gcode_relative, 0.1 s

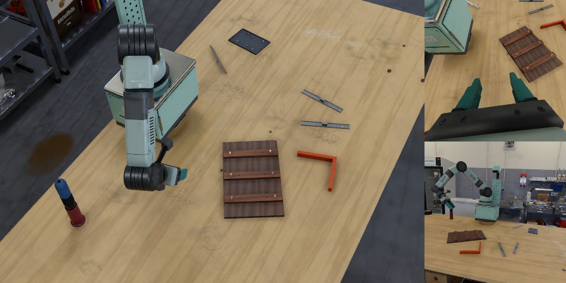R 275 -294 217, -12 65 -75, 98 19 1, 62. Camera 917 -1001 1465, -37 53 -77, 86 51 -6

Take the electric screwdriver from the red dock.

G91 G1 X-19.4 Y-12.6 Z6.5 A-3.0 B-0.8 C1.9 S62.1
